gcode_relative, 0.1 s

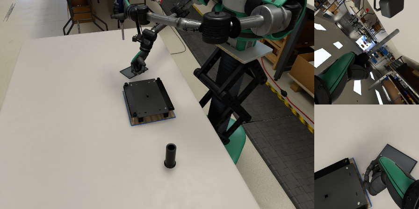R 445 -207 63, 18 68 -71, 50 -69 -53, 0, tips 18 40 105, 20 52 108, 7 45 63, -10 43 56, -22 42 51. L 538 -321 388, 79 -61 -6, 62 78 13, 0, tips 35 -64 102, 20 -38 67, 5 -37 67, -9 -33 63, -22 -32 60. Base. Camera 865 750 819, -36 -64 -68, -88 48 1

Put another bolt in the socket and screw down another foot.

T1 G91 G1 X0.0 Y5.7 Z6.7 A3.2 B-1.3 C1.2 S0.0
